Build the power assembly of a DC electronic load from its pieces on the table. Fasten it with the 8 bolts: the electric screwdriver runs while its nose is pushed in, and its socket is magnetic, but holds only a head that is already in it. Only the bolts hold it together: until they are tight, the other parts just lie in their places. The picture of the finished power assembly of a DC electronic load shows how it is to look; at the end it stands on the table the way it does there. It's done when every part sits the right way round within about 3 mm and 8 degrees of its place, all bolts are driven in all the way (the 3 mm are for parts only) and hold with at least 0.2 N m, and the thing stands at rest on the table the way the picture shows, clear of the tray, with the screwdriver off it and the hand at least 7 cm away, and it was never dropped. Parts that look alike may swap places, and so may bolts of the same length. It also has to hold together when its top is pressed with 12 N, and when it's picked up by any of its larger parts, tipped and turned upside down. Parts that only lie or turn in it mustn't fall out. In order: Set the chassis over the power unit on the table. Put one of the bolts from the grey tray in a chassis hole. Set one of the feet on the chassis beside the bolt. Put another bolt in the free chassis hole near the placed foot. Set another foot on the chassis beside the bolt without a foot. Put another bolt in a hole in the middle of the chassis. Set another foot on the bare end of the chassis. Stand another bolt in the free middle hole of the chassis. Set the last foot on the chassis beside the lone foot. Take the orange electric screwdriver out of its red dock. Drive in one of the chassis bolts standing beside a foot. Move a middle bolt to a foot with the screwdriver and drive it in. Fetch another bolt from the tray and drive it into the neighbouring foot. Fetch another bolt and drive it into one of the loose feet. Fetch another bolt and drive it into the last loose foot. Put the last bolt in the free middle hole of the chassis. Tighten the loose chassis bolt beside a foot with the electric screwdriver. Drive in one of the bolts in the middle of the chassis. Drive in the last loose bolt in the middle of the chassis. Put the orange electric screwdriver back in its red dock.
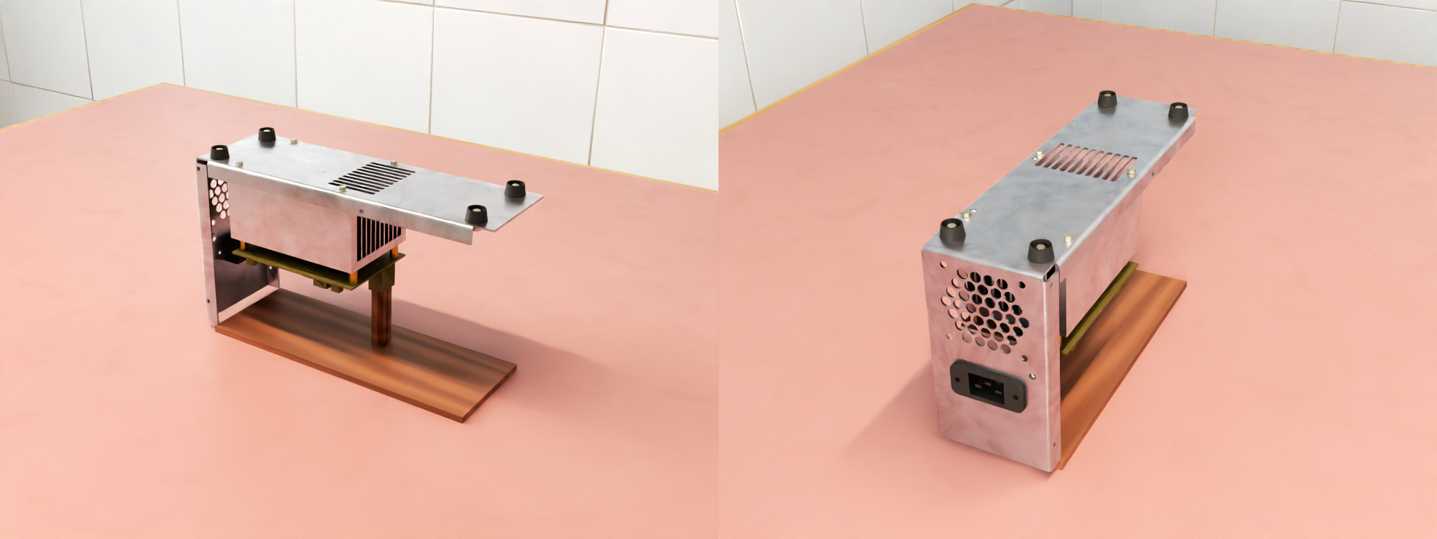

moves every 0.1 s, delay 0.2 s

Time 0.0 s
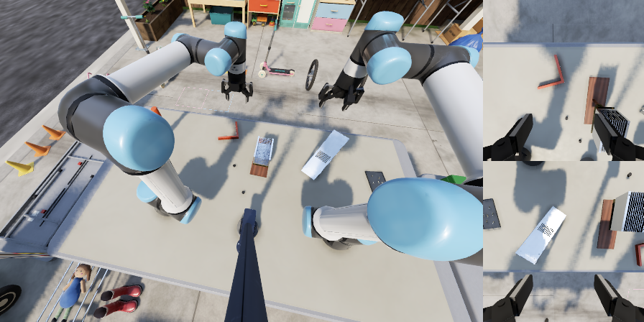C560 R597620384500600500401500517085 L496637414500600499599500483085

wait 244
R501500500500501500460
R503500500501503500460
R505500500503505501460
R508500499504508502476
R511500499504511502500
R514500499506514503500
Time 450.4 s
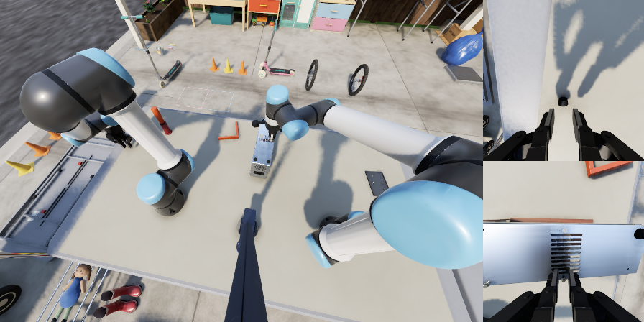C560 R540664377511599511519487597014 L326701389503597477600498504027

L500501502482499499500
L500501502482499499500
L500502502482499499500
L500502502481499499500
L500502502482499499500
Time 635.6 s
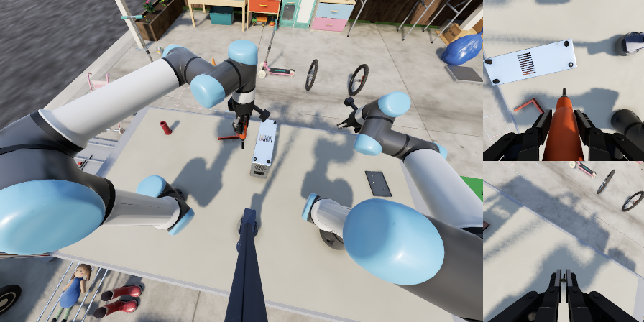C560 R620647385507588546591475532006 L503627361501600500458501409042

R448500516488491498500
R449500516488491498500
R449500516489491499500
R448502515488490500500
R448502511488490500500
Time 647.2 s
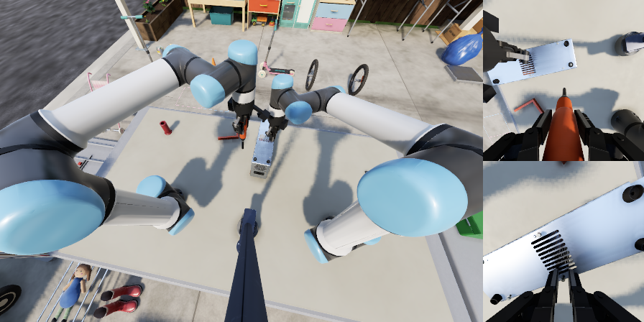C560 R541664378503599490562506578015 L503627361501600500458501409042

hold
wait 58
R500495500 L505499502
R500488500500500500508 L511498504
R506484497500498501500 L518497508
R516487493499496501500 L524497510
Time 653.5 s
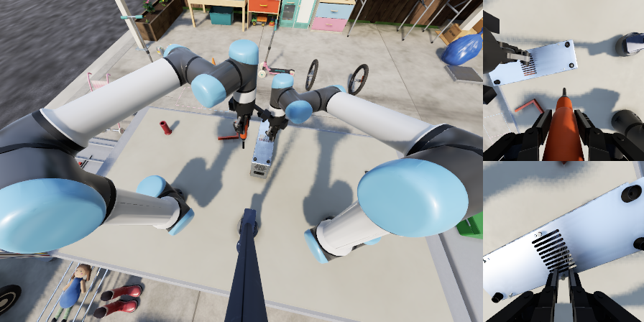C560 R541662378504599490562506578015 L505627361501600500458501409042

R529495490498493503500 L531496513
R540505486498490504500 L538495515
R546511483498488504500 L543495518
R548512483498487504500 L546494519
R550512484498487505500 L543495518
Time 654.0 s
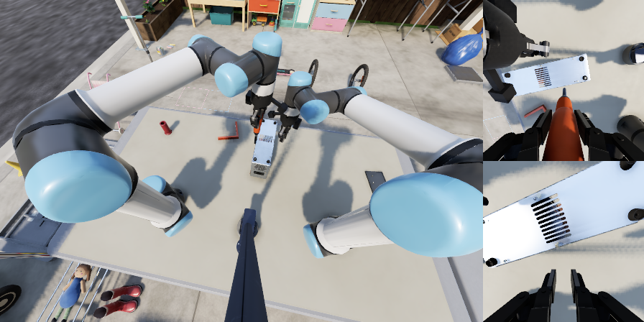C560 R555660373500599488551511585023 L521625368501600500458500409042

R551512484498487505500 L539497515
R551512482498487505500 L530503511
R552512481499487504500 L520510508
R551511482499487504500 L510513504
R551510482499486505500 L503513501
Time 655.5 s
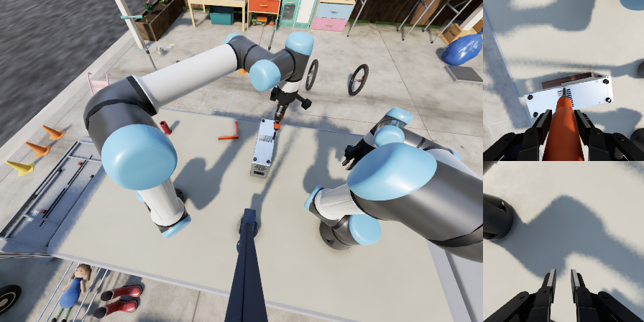C560 R637679344480595477476518595023 L543629377501600500458501409042

R552512482500487505500
R550512483500488505500
R551512484501487506500
R550512485501487506500
R549512484501488506500
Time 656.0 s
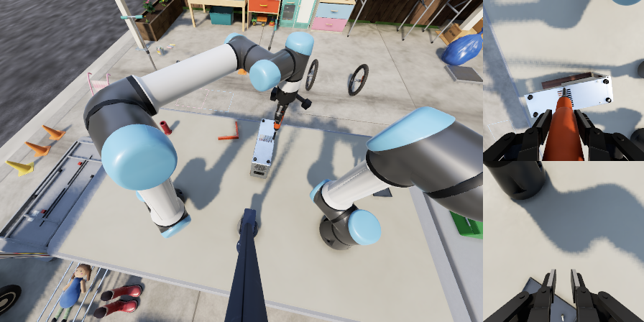C560 R664685335474593473452512587023 L543629377501600500458501409042

R548511484501488506500
R546511485501489505500
R541512486501490505500
R529517490501493503500
R517522495500496501500
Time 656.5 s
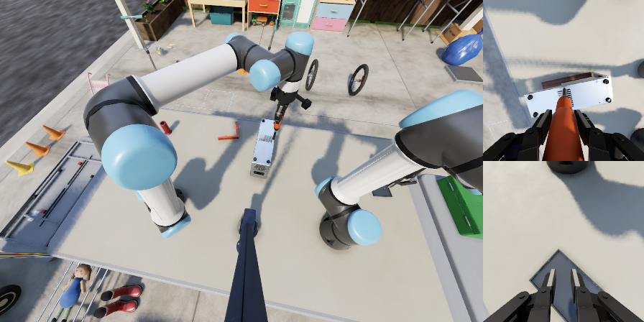C560 R689691327469590470434502575023 L543629377501600500458501409042

R507521498500498500500
R502516500
R501509501
hold
R500500500
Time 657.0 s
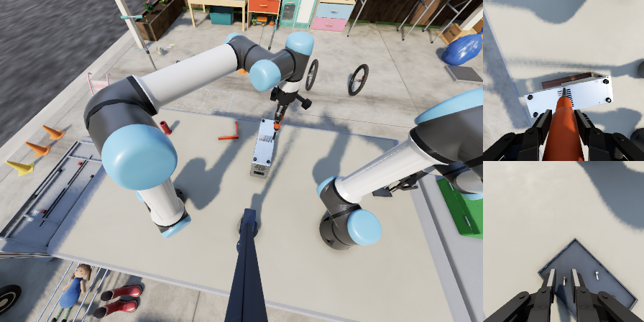C560 R695701325468589469430500571023 L543629377501600500458501409042

hold
hold
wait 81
L501500500
L501501499
L502501498
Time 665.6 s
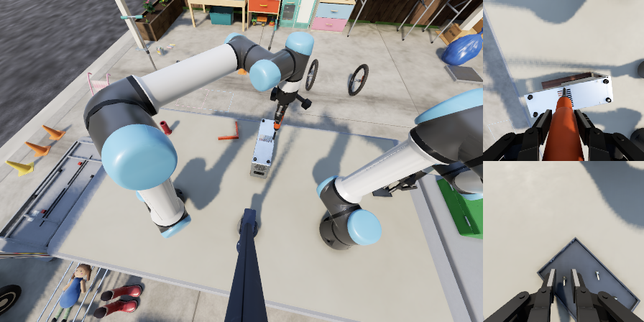C560 R695701325469590469430500571023 L543629377501600500458501409042

L501501499
L500502500
hold
L500502500
L500499500
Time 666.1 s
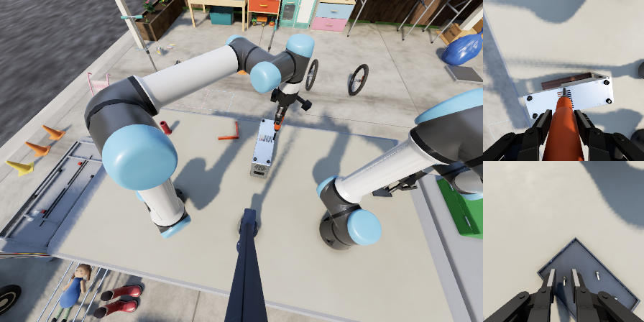C560 R696701325469590469430500571023 L543630377501600500458501409042

L500499500
hold
hold
hold
hold
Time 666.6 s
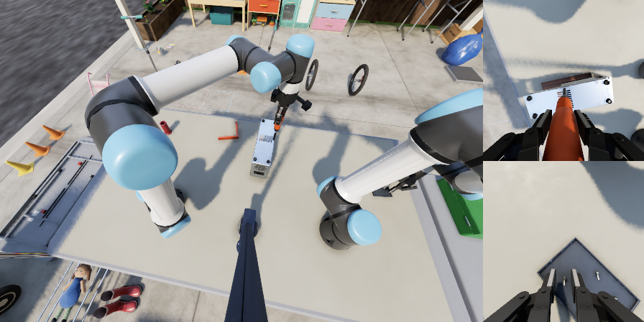C560 R695701325469590469430500571023 L543630377501600500458500409042

hold
hold
hold
hold
hold
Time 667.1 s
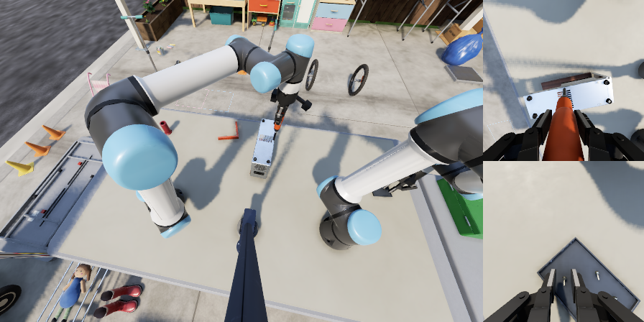C560 R696701325469590469430500571023 L543630377501600500458500409042

hold
hold
hold
hold
hold
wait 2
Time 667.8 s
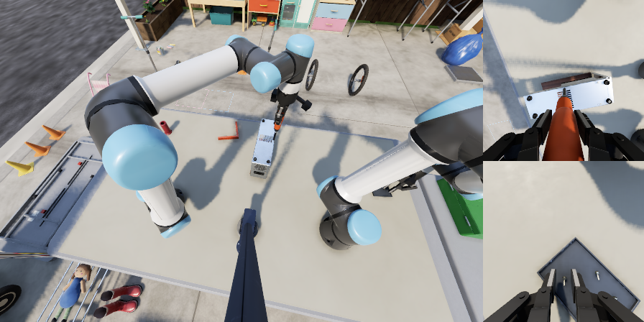C560 R696701325469590469430500571023 L543630377501600500458501409042

hold
hold
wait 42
L500499501
L500500502
hold
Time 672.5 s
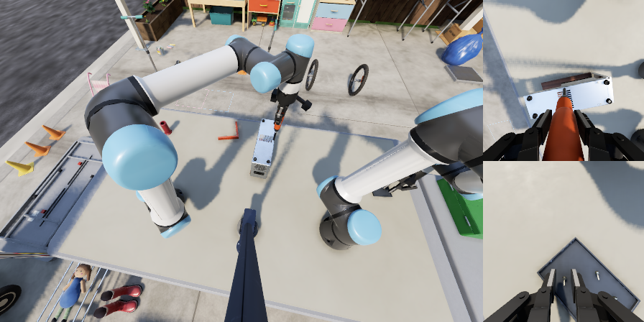C560 R696701325469590469430500571023 L543630377501600500458501409042

L500501499
L499501498
hold
L498500500
L498500501
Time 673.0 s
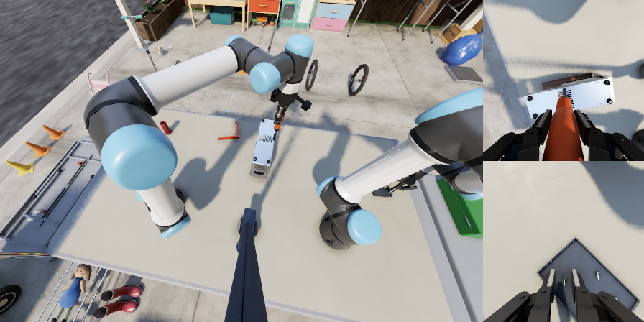C560 R696701325469590469430500571023 L543630377502600501458501409042

L498500501
L499500502
L501499501
L502499501
L502499500
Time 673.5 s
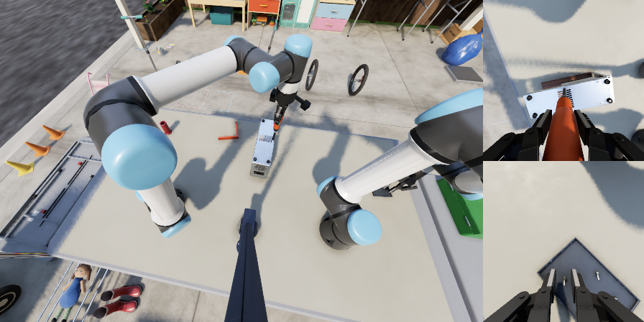C560 R696701325469590469430500571023 L543631378501600500458500409042

L502500499
hold
L501501498
L499500498
L498500499
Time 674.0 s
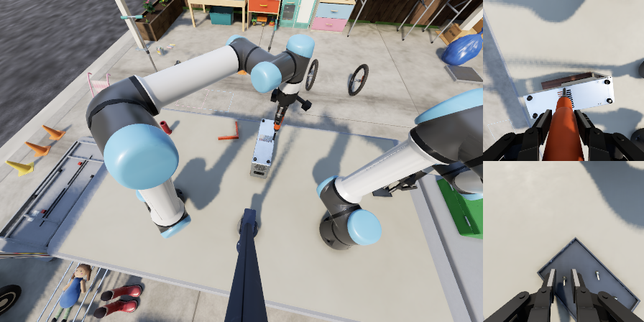C560 R696701325469590469430500571023 L543631377500600500458500409042

hold
L500500501
hold
hold
hold
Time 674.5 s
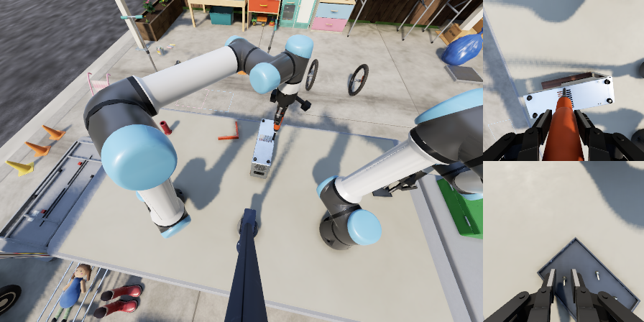C560 R696701325469590469430500571023 L543631377501600500458501409042

hold
hold
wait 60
L500497500
L500492501
L499486497
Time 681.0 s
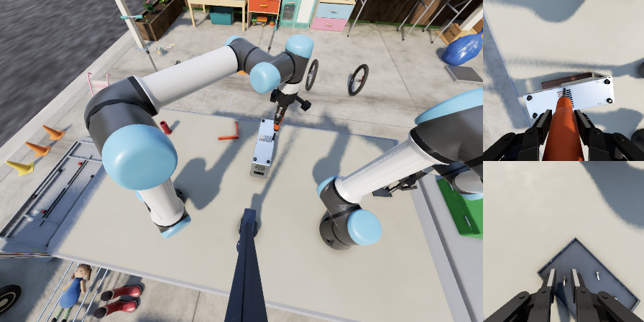C560 R696701325469590469430500571023 L543631377501600500458501409042

L498482489
L497482478
L494486468
L492490460
L491489456
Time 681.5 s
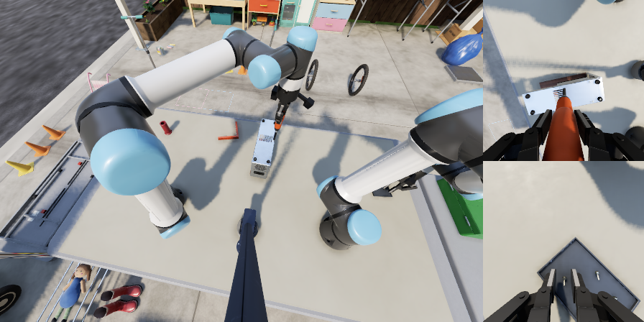C560 R696701325469590469430500571023 L542623371501600500458501409042

L491490456
L491490460
L493496468
L496506478
L498512488
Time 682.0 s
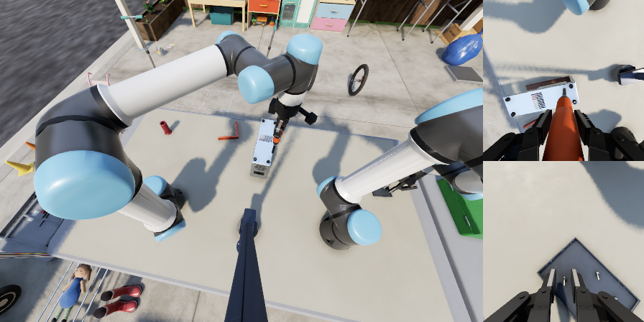C560 R696701325468590469430500571023 L537619347501600501458501409042

L499513496
L500509499
hold
hold
hold
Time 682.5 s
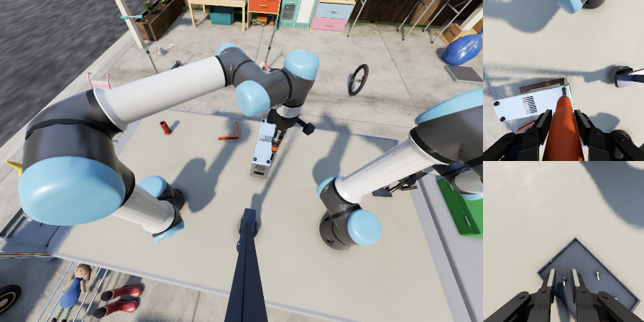C560 R695701325469590469430500571023 L536624343501600500458501409042

hold
hold
hold
hold
hold
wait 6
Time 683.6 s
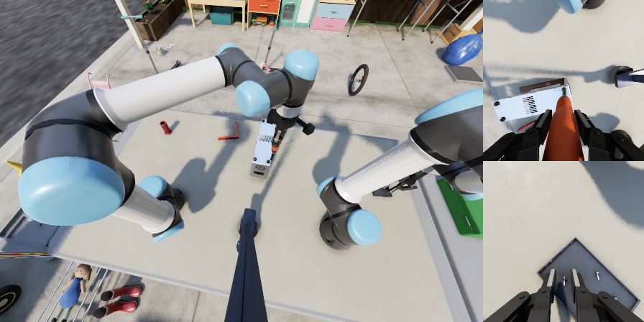C560 R695701325469590469430500571023 L536624343501600500458501409042

hold
hold
hold
hold
hold
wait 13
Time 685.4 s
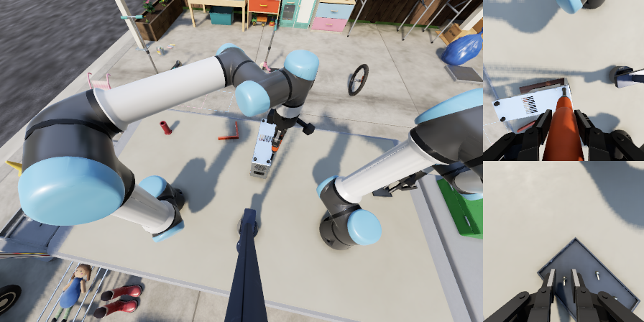C560 R695701325469590469430500571023 L536624343501600500458501409042

hold
hold
hold
hold
hold
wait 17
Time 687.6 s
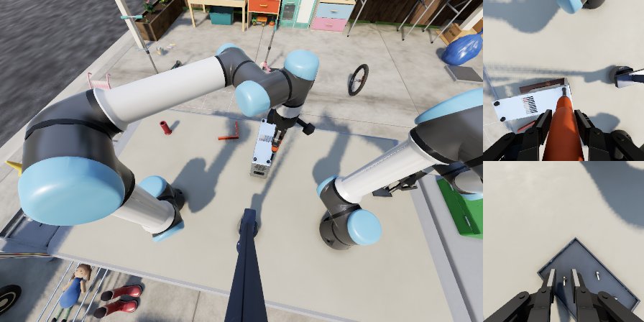C560 R695701325469590469430500571023 L536624343501600500458501409042

hold
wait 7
L499500501
L498501502
L497502502
L497502502
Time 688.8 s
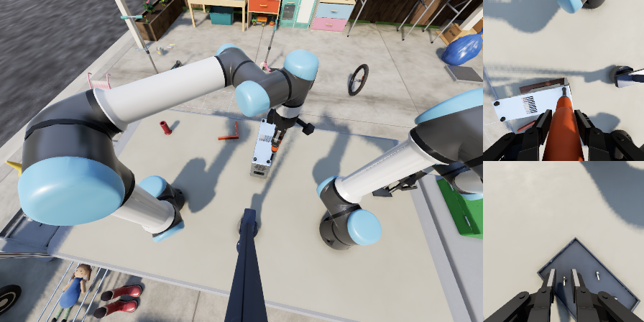C560 R696701325469590469430500571023 L536624344501600500458501409042

L496502502
L497503502
L498504502
L498504501
L499503500
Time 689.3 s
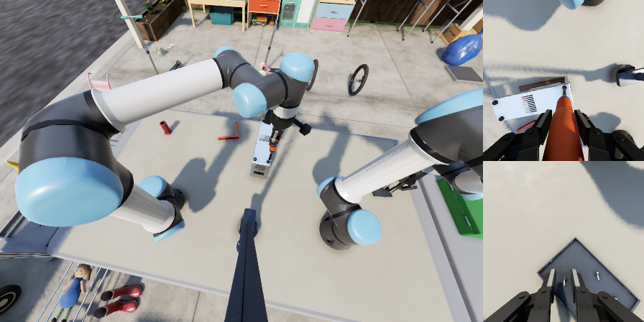C560 R696701325469590469430500571023 L535626345501600500458501409042

L500502500
L500502500
hold
L500501500
hold
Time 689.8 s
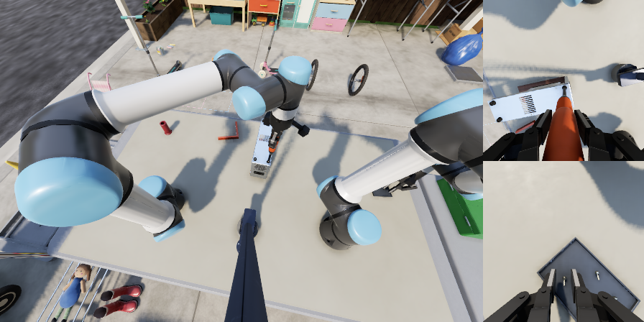C560 R696701325469590469430500571023 L534628345501600500458500409042

hold
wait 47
L499500500
L499501500
L500501500
L500501499
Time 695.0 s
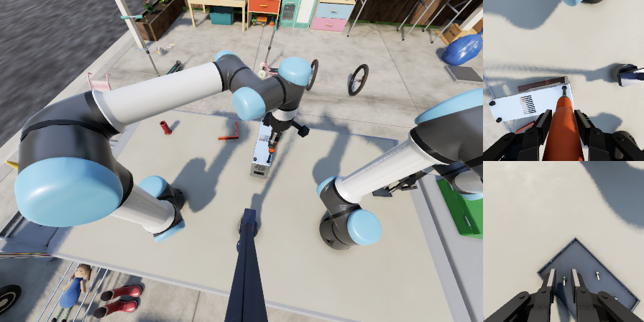C560 R695701325469590469430500571023 L534629345501600500458501409042

L500501499
L501501499
L501501500
L501501501
hold
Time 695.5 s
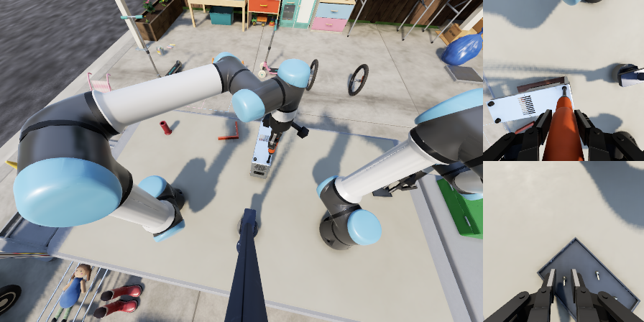C560 R696701325469590469430500571023 L534630345501600500458501409042

L500501502
L500501501
L500500500
hold
hold
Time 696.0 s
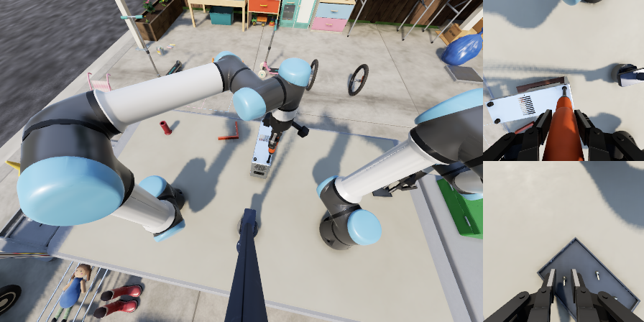C560 R696701325469590469430500571023 L534630345501600499458500409042

hold
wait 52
L500500500
L500499500
L500498500
hold
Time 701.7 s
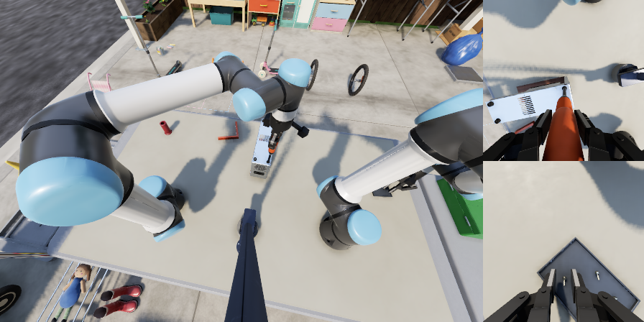C560 R696701325469590469430500571023 L534630345501600500458500409042

L500499500
L500501500
L500499500
hold
hold
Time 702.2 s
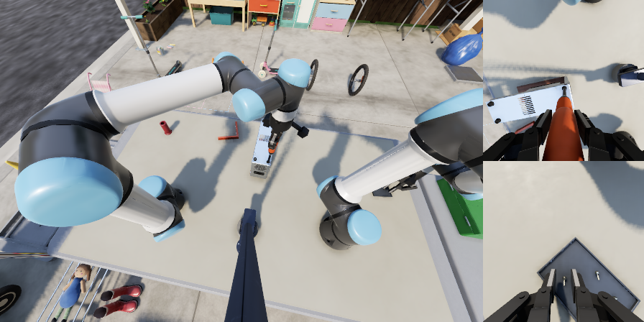C560 R696701325469590469430500571023 L534629345501600500458500409042

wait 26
L500501500
L500503500
L500504500
L500504500
hold
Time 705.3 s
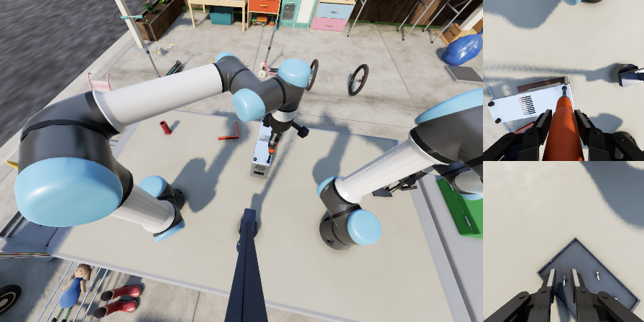C560 R696701325469590469430500571023 L534630345501600500458501409042

hold
L500503500
hold
hold
L500504499
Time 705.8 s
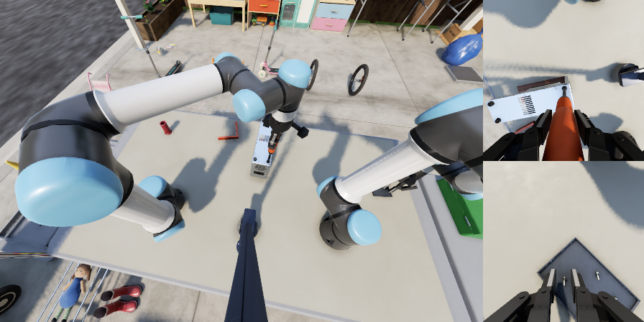C560 R696701325469590469430500571023 L534630345501600500458501409042

hold
L501503499
hold
hold
L501503500
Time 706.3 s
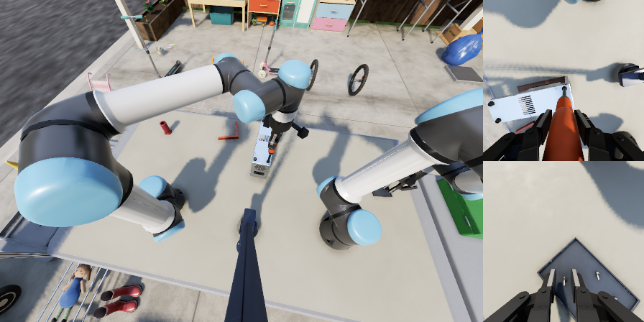C560 R696701325469590469430500571023 L534630345501600501458501409042

L501504501
L500504501
L499503501
L499503500
hold
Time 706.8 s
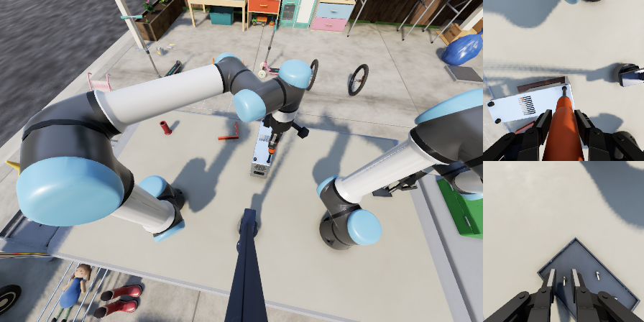C560 R696701325469590469430500571023 L534630345501600500458501409042

hold
hold
L501504499
hold
L500503499
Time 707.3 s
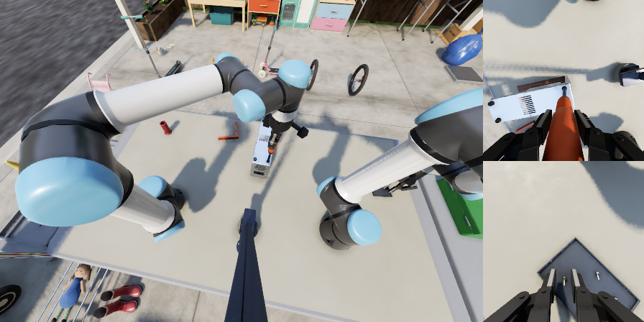C560 R696701325469590469430500571023 L534630345501600500458501409042

hold
hold
hold
hold
hold
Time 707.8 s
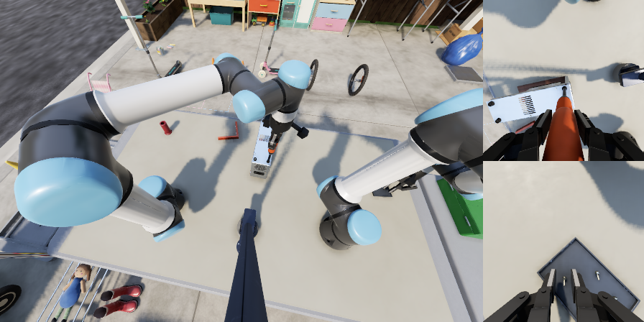C560 R696701325469590469430500571023 L534630345501600501458501409042

hold
hold
hold
hold
hold
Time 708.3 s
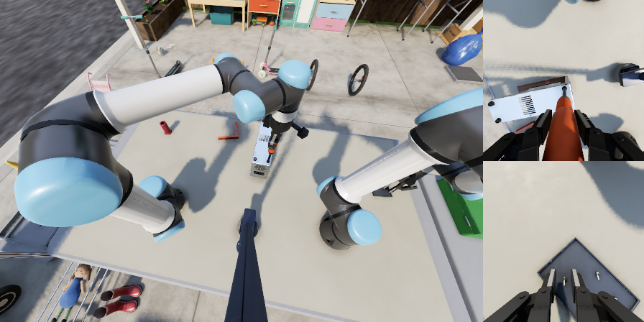C560 R696701325469590469430500571023 L534630345501600501458501409042

hold
hold
hold
hold
hold
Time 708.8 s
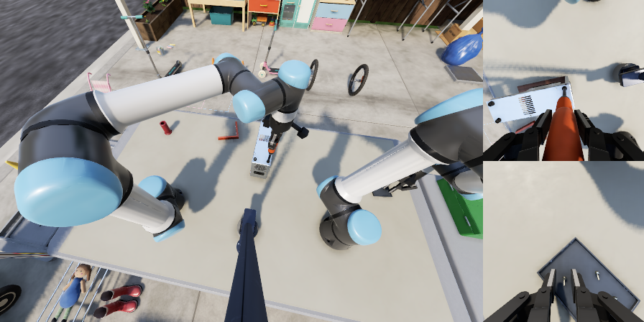C560 R696701325469590469430500571023 L534630345501600501458501409042

hold
hold
hold
hold
hold
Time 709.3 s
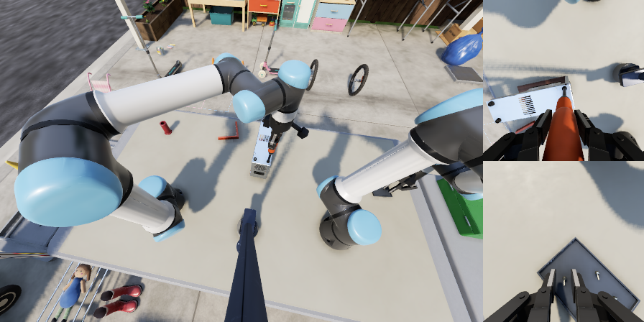C560 R696701325469590469430500571023 L534630345501600501458501409042

hold
hold
hold
hold
hold
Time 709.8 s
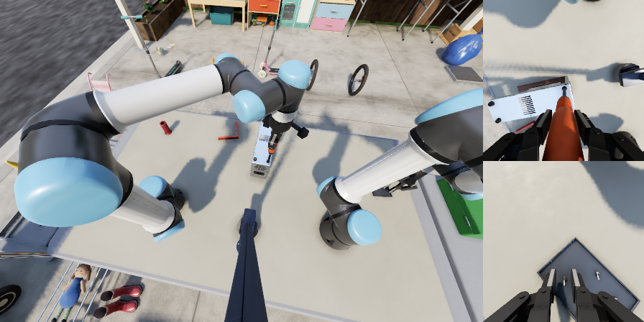C560 R696701325469590469430500571023 L534630345501600501458501409042

hold
hold
hold
hold
hold
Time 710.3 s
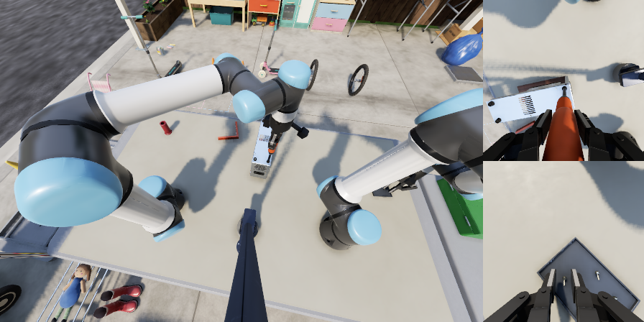C560 R696701325469590469430500571023 L534630345501600501458501409042

hold
hold
hold
hold
hold
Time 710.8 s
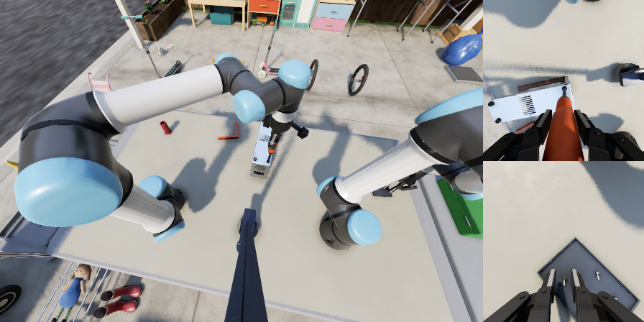C560 R696701325469590469430500571023 L534630345501600501458501409042

hold
hold
hold
hold
hold
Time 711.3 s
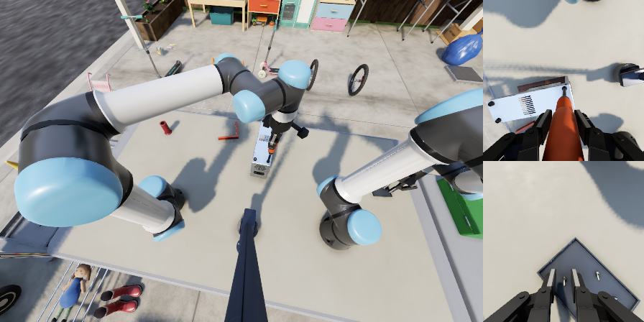C560 R696701325469590469430500571023 L534630345501600501458501409042

hold
L500503499
L500503498
L501504498
hold
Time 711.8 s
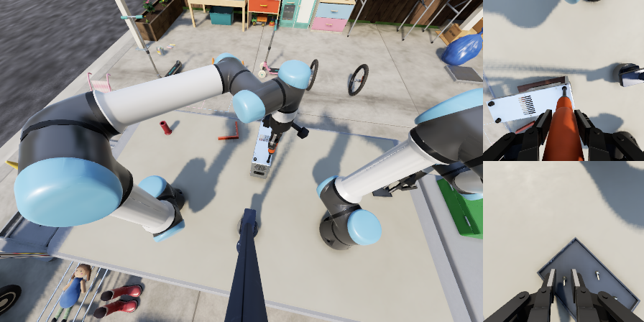C560 R696701325469590469430500571023 L534630345501600501458501409042

L501503500
L501503501
hold
L500503501
L499503501
